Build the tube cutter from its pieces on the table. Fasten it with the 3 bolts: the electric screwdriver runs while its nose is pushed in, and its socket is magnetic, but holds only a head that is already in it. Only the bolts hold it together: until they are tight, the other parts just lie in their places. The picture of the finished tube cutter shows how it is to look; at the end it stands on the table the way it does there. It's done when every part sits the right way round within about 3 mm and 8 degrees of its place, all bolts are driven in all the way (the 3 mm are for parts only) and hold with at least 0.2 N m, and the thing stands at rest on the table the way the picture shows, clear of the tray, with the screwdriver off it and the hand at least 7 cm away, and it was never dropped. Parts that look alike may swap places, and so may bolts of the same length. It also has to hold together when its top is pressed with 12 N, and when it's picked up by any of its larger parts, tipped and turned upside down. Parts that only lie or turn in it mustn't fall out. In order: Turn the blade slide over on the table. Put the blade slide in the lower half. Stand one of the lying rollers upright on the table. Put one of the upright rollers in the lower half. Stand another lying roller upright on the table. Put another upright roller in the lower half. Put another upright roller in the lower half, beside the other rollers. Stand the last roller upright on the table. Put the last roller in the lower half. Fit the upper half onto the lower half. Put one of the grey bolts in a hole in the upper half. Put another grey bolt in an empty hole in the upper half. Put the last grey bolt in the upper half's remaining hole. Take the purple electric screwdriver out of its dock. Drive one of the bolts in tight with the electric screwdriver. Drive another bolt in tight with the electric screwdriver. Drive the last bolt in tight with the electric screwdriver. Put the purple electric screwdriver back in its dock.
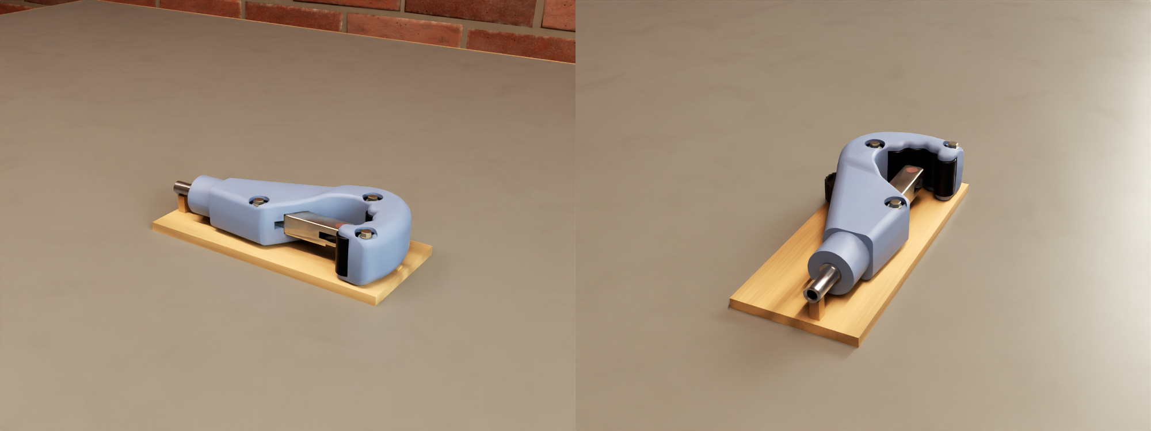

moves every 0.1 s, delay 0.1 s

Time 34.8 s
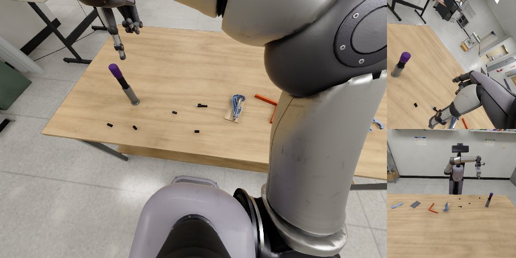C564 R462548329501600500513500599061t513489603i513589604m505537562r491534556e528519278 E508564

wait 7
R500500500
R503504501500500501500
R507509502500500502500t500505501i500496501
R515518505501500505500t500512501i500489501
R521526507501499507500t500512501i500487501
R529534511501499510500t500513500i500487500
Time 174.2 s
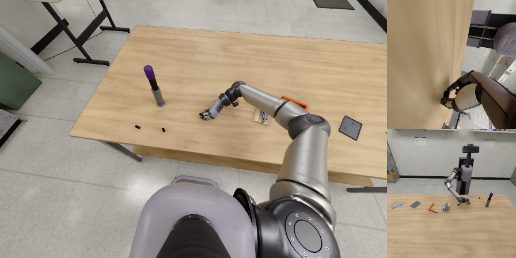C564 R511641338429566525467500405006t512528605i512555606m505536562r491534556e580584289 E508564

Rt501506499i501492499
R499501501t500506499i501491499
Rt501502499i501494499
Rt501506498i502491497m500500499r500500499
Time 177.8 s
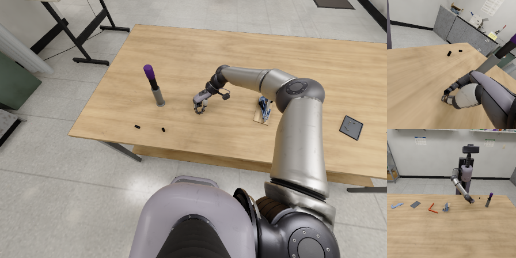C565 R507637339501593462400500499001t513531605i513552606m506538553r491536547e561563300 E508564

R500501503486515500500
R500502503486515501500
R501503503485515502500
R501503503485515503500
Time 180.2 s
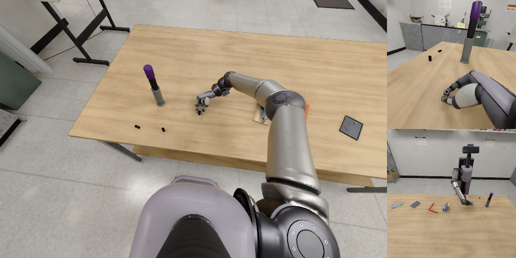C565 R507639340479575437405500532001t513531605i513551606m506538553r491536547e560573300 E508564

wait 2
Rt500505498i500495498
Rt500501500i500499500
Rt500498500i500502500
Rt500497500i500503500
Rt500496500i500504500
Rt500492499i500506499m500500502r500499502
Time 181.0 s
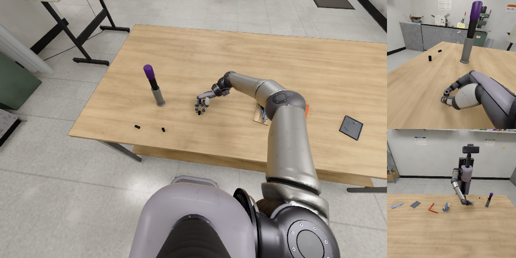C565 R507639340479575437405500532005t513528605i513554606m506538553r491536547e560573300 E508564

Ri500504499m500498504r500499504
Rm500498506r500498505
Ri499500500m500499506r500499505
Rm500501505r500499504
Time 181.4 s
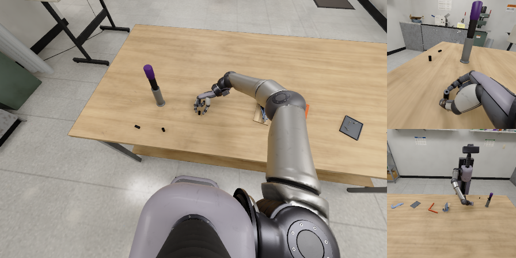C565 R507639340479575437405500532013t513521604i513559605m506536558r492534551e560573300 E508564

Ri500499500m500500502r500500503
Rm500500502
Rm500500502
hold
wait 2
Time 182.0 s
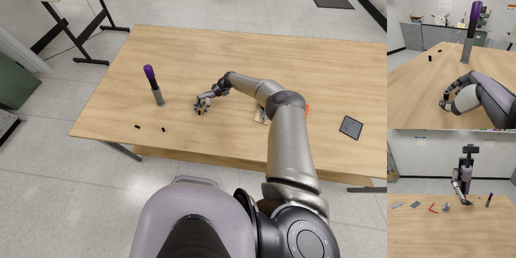C565 R507639340479575437405500532014t513521604i513558605m506536563r492534555e560573300 E508564

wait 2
R500498500
R500497501
R500495503501500499500
R500492504503500499500
R500490503508500497500
R500488502515500495500
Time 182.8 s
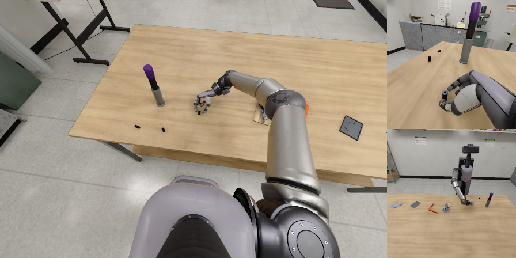C565 R508637341480577440405500532014t513521604i513558605m506536563r492534555e560571300 E508564

R499488500521500493500
R498489499525500492500
R497490497527500491500
R496490496529500490500
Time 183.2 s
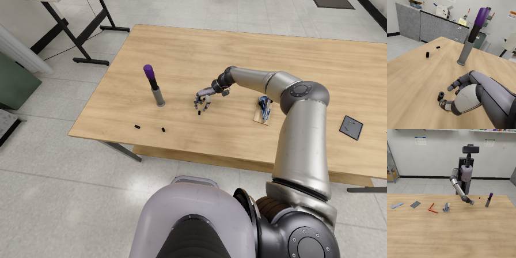C565 R508634342486590459405500532014t513521604i513558605m506536563r492534555e567559296 E508564

R496491496529500490500
R497492496526500491500
R497494497520500493500
R498496498513500495500
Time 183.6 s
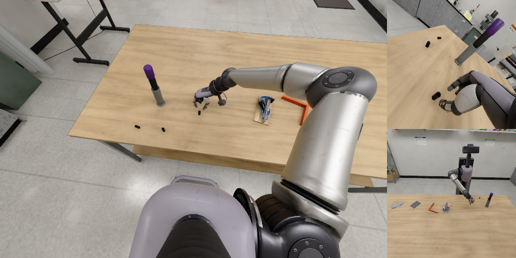C564 R507631343498600494405500532014t513521604i513558605m506536563r492534555e569546292 E508564

R498497499507500497500
R499498499503500499500
R499499499
hold
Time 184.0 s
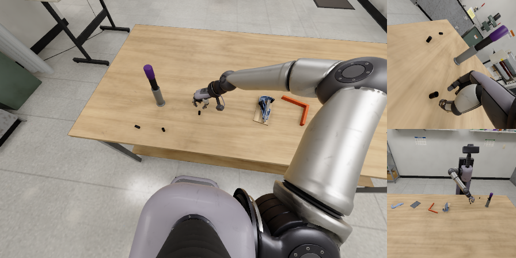C564 R507630343500600501405500532014t513521604i513558605m506536563r492534555e569544291 E508564

hold
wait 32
Rt500499501i500502501
Rt499492502i500510502m499501511
Rt500481501i503519501m498510528
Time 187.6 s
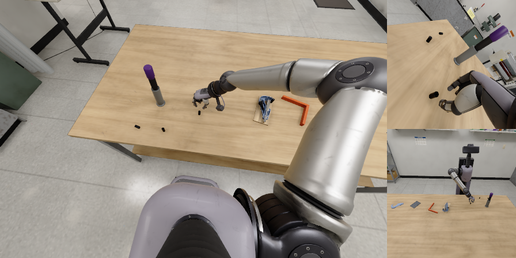C564 R507631343500600501405500532021t512517606i513564607m505536569r492534555e569544291 E508564

Rt500474499i506525499m498538540
Rt500476497i505519497m499546531
Ri505513497m502541514
Rm502523501
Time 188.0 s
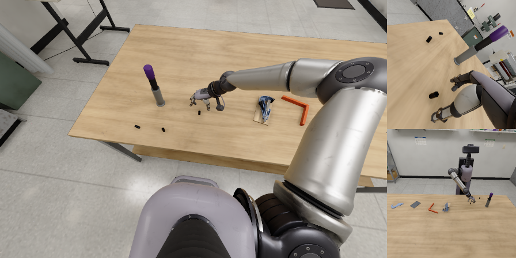C564 R507631343500600501405500532078t512492604i518585606m504579606r492534555e569544291 E508564

Rm501511499
hold
Rm500502500
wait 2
Rt500504501i500498500m500498500
R499499500500502500500m500496500
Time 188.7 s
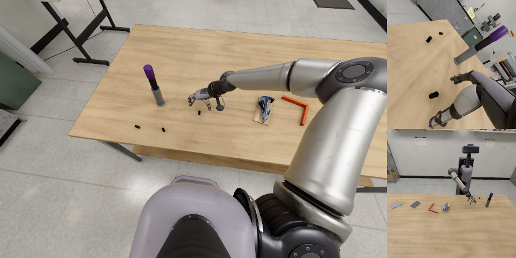C564 R507631343500600501405500532081t512490603i520587605m505590605r492534555e569544291 E508564

R499498500500504500500t500505501m500498500
R500496500500509500500t500513501i500494499m500491500
R502494499500516500500t500514501i500493499m500487500
R502492499500522500500t500512500m500488500
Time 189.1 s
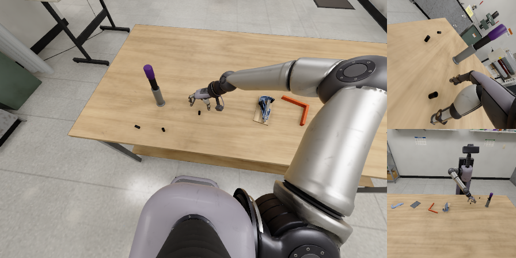C565 R507630343500600500409500541064t512502605i520577606m505580605r492534555e567541290 E508564

R502491499500526499500t500511500i500492499m500488500
R502492500500526499500t500512500i500489500m500488500
R502496500501524499500t500512500i500488500m500488500
R502501500501519500500t500509500i500488500m500489500
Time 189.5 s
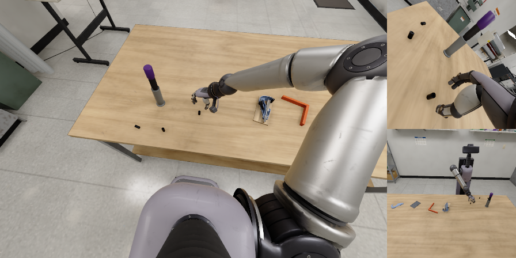C564 R509627343500600500426500567038t512515605i520566605m505565605r492534555e559531287 E508564

R501507500500513500500t501504499i500498499m500498499
R500508500500507500500t502514496i499493498m500493498r500500498
R499508500t503525491i499488497m500488496
Rt503528489i499485497m500485496r500500497
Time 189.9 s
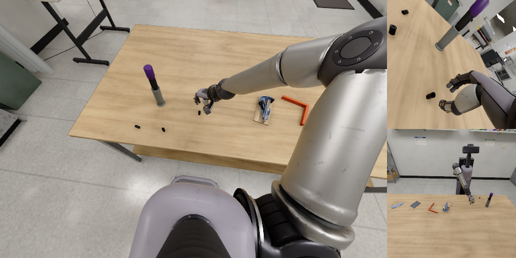C564 R509630343500600501434500575013t514531601i519556604m505556603r492534554e554529288 E508564

R499502499t502518493
Rt498481507i501507503m500507504r500500502
R499500499r500500503
hold
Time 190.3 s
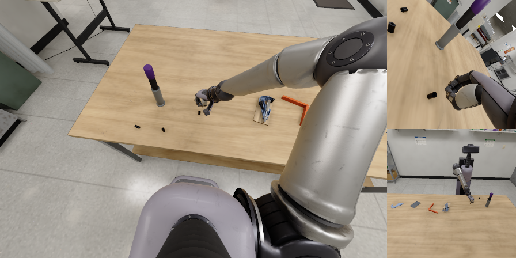C564 R509630343500600501434500575012t513530603i520555605m505554605r492534554e554530288 E508564

hold
hold
hold
Rt500499500
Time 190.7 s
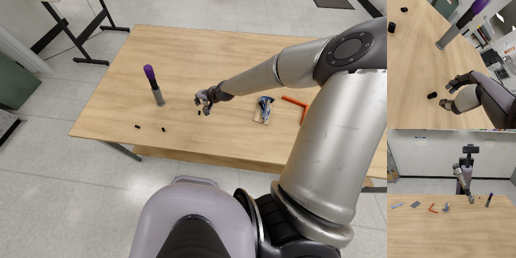C564 R509630343500600501434500575024t513521605i520558606m505557606r492534555e554530288 E508564

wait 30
R498501498
R497503496
R495508493
R494512490
R495515491
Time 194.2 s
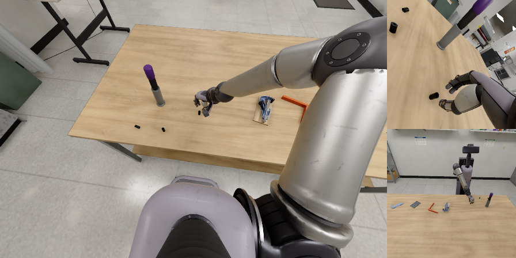C564 R508632341500600501434500575024t513521605i520558606m505557606r492534555e553530289 E508564

R497514493
R498511496
R499507498
hold
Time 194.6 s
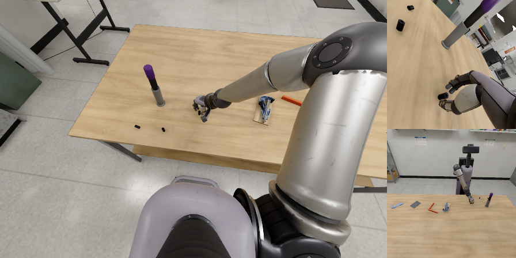C564 R507637339500600501434500575024t513521605i520558606m505557606r492534555e552533291 E508564

R500501500
hold
hold
hold
hold
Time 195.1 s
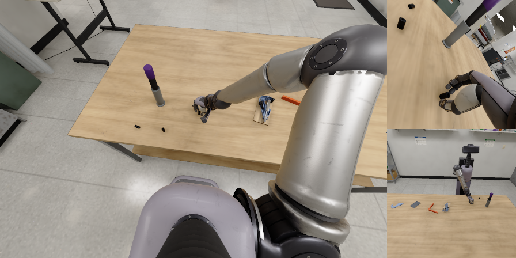C564 R507638339500600501434500575024t513521605i520558606m505557606r492534555e552533291 E508564

Rt500505500i500494500m500495500
Rt500506500m500494500
Ri500493500m500494500
Rt500505500i500493500m500494500
Rt500505500i500493500m500494500
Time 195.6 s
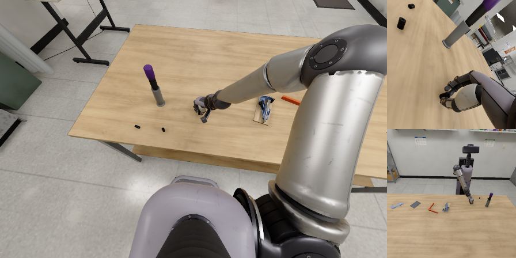C564 R507638339500600501434500575009t513528605i520549606m505549606r492534555e552533291 E508564

Rt500505500i500493500m500494500
Rt500502499i500497499m500498499
Rt500506498i499496498m500497498
Rt501511496i498494497m500496497r500500498
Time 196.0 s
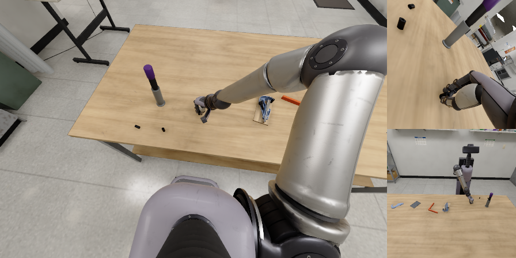C564 R507637339500600501434500575006t512527605i520544606m505547606r492534555e552533291 E508564

Rt501514495i499496497m500495497
Rt502514495i499498498r500500497
Rt502512496m500494497
Ri499495498r500500498
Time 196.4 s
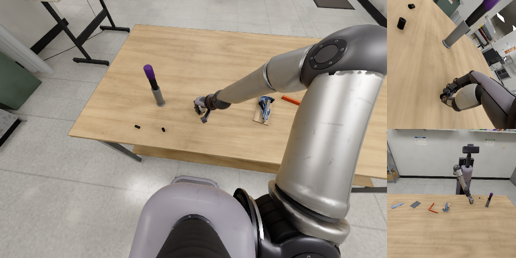C564 R507638339500600501434500575005t513530604i520546606m505548606r492534552e552533291 E508564

Rt501510497r500500498
Rr500500498
Rr500500498
Rr500501498
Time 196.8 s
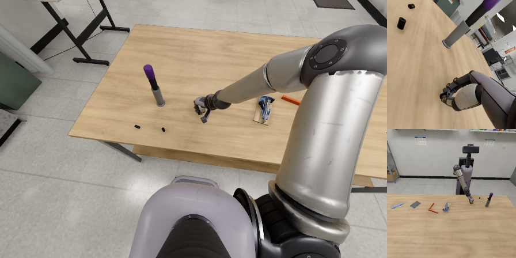C564 R507638339500600501434500575005t513530604i521545606m505548605r492534550e552533291 E508564

Rr500501498
Rr500501498
hold
Rr500501499
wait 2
R499498500
R500495500
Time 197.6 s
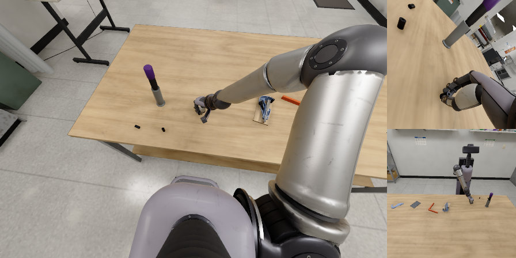C564 R507637339500600501434500575005t513530604i521545606m505548605r491536547e552533291 E508564

R501490500
R503486500500501500500
R512484502500504500500
R522485504500508499500t501510497
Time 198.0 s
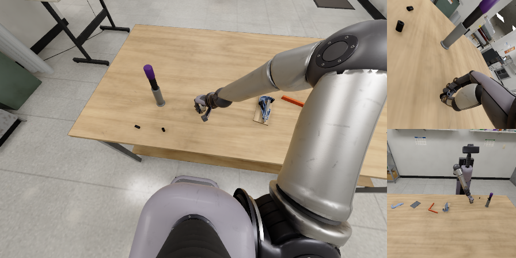C564 R509633340500600501436500577005t513530604i521545606m505548605r491536547e553530289 E508564

R535488508500512499500
R544490510499516499500
R553493512499518499500
R557494513499520499500
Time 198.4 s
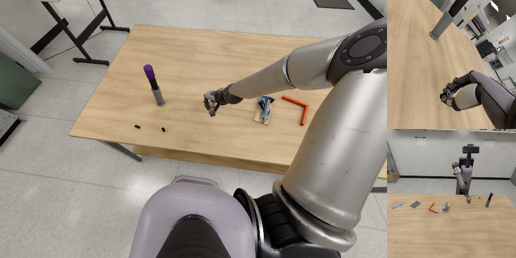C564 R523630343501600500449501586005t513530604i521545606m505548605r491536547e558527284 E508564

R559495513500520499500
R560494513500521499500
R558494513500520499500
R557494512499519499500
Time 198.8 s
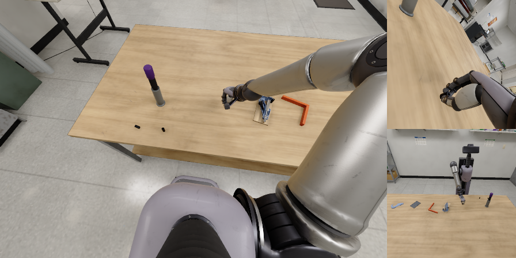C564 R544628347502600499472501596005t513530604i521545606m505548605r491536547e562526281 E508564

R556492511499519498500t502510497
R558491511499520498500
R559491512500521498500
R559492513500521499500
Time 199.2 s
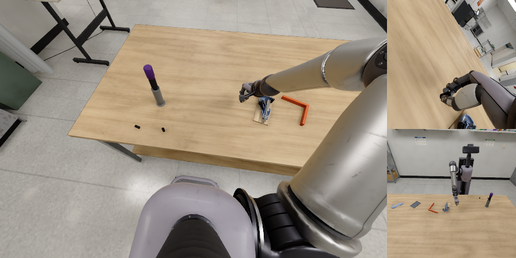C564 R567625352503600497499503600004t514530604i521545606m505548605r491536547e564525280 E508564

R560494513500520499500
R560494512499520499500
R558495511499520499500t500510496
R555495511499519499500
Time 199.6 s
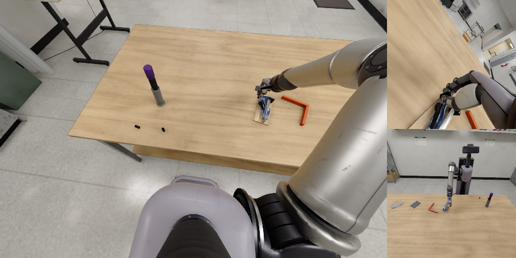C564 R588624356502600496523504597004t514530604i521545606m505548605r491536547e565529283 E508564

R546498510500516499500
R536500508500512499500
R523503505500508499500
R512504502
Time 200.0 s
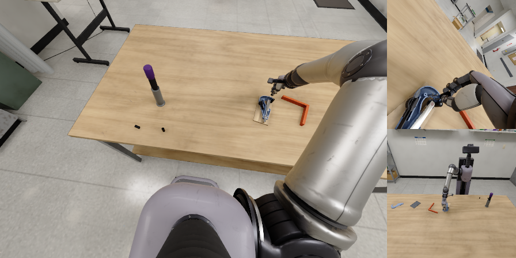C565 R600624359502600495537504593004t514530604i521545606m505548605r491536547e566534286 E508564

R504503500
Rt500510497
hold
hold
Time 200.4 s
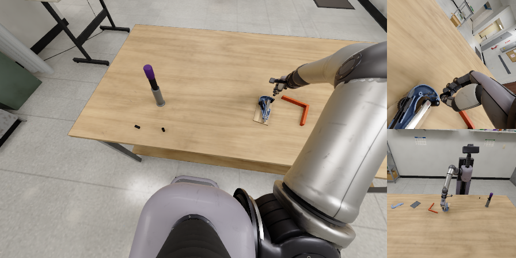C564 R601625359502600495537504593004t514530604i521545606m505548605r491536547e566535287 E508564

hold
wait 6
Ri498494497
hold
Ri498495498
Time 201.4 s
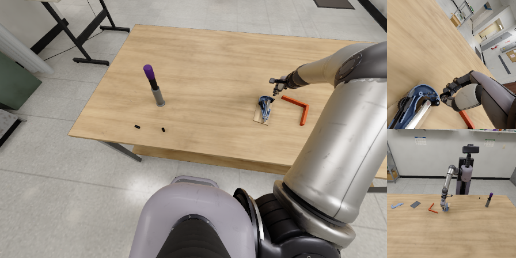C564 R601625359502600495537504593004t513530604i520545605m505548605r491536547e566535287 E508564

hold
hold
hold
hold
